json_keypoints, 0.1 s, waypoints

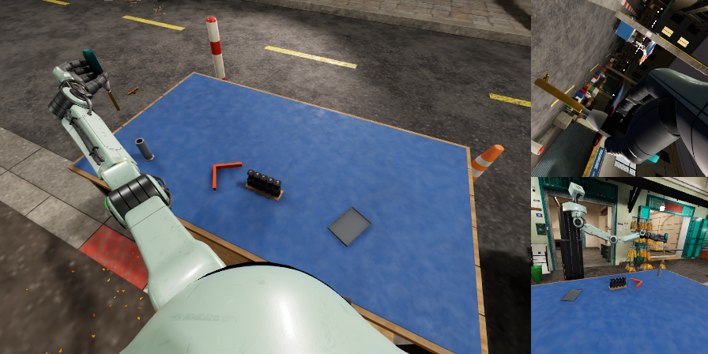R 895 486 420, 95 -29 -14, 30 95 0, 24, tips 20 32 149, 27 75 150, 6 75 150, -16 73 146. Base. Camera 105 -7 819, 61 -6 -79, -10 -100 0
{"arm": {"points": [781.5, 520.9, 437.4, 888.4, 464.7, 420.3, 901.5, 506.6, 420.4], "thumb": [20.1, 32.0, 148.9], "index": [27.2, 75.4, 150.1], "middle": [5.5, 74.6, 149.8], "ring": [-16.3, 72.7, 145.9]}, "base": [0.0, 0.0, 0.000]}

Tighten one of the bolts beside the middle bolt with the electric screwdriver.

{"arm": {"points": [781.2, 521.6, 439.1, 889.9, 471.6, 421.7, 898.6, 498.8, 421.8], "thumb": [18.5, 56.2, 141.8], "index": [26.8, 59.7, 145.0], "middle": [6.0, 69.5, 147.8], "ring": [-15.8, 68.7, 144.3]}, "base": [0.0, 0.0, -0.001]}
